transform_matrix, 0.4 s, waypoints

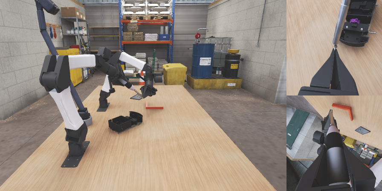R 265 13 256, 58 65 -50, -77 23 -60, 36. L 373 87 149, -8 -76 -64, -74 48 -48, 2. Camera 368 -1014 498, 0 96 -30, 100 -1 -1
right matrix: 0.275 -0.768 0.578 0.265 -0.727 0.227 0.648 0.013 -0.629 -0.598 -0.496 0.256; gripper: 0.036
left matrix: -0.672 -0.737 -0.079 0.373 -0.435 0.479 -0.763 0.087 0.600 -0.478 -0.642 0.149; gripper: 0.002

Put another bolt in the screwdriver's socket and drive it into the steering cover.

right matrix: 0.266 -0.771 0.578 0.266 -0.729 0.232 0.644 0.013 -0.631 -0.593 -0.501 0.257; gripper: 0.026
left matrix: -0.670 -0.738 -0.083 0.373 -0.421 0.470 -0.776 0.085 0.611 -0.485 -0.625 0.153; gripper: 0.000
